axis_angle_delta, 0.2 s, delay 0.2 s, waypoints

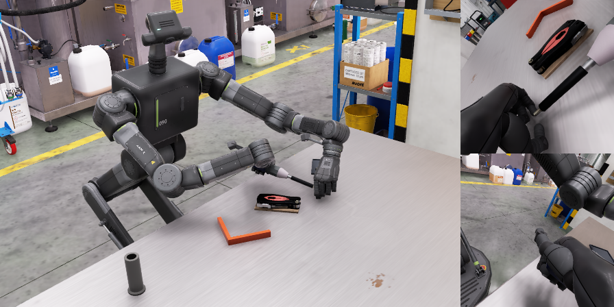R 409 99 24, -33 0 -95, -42 90 15, 0, tips 55 100 78, 21 42 79, 5 39 78, -11 38 78, -29 50 79. L 646 176 -4, 0 0 -100, -33 94 0, 6, tips 18 -32 107, 18 -62 108, 6 -43 74, -10 -41 66, -21 -39 60. Base. Camera 1614 -1186 973, -64 63 -44, 72 70 -5

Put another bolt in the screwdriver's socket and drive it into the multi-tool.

right position: -0.5 -0.6 6.1; rotation: 0.03 0.92 -0.39 12.3; thumb: 0.1 0.0 0.0; index: 0.0 0.0 -0.3; middle: 0.0 0.2 -0.4; ring: 0.0 0.0 -0.4; little: 0.0 0.0 0.0
left position: 0.0 -0.4 1.6; rotation: -0.32 -0.03 0.95 0.6; gripper: 0.6; thumb: 0.0 0.0 0.0; index: 0.0 0.0 0.1; middle: 0.0 0.0 0.0; ring: 0.0 0.0 0.0; little: 0.0 0.0 0.0
base: 0.0 0.0 0.0
